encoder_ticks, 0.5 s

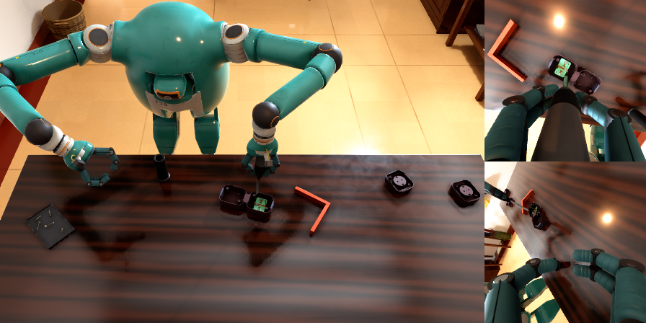R joints 83 79 -57 106 -57 57 -89, 502 -145 954, 6 69 -72, 60 -60 -53, 20, tips 0 -19 129, 12 18 131, -12 18 130. L joints 104 86 -75 107 -78 86 -36, 480 303 948, 0 -3 -100, 16 -99 3, 24, tips 0 22 145, 12 -18 145, -12 -20 147. Torso joints 419. Base. Camera 1258 241 1935, -64 1 -77, 0 100 1
2991,2951,1405,3250,1394,2701,1037,20,0,-19,129,12,18,131,-12,18,130,3235,3023,1190,3265,1166,3030,1639,24,0,22,145,12,-18,145,-12,-20,147,419,0,0,2048

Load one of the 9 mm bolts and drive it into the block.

2992,2951,1405,3250,1394,2701,1037,20,0,-20,130,12,18,130,-12,18,130,3215,3041,1179,3275,1131,3029,1638,9,0,4,138,12,-4,140,-12,-6,142,419,0,0,2048
